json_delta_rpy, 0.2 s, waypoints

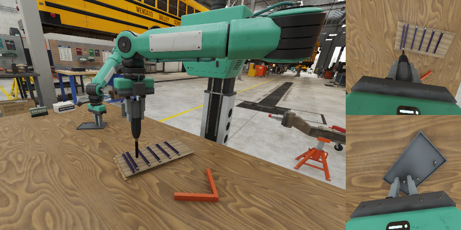R 491 -488 776, 0 0 -100, 14 -99 0, 22. L 597 20 982, 1 0 -100, -96 29 -1, 30. Base. Camera 887 406 1155, -74 -59 -33, -64 77 4

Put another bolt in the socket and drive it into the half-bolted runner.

{"right": {"position": {"x": -0.3, "y": -0.1, "z": 5.6}}, "left": {"position": {"x": -0.2, "y": -0.1, "z": 1.1}, "grip": 0.18}, "base": {"forward": 0.0, "left": 0.1, "turn_left": 0.0}}
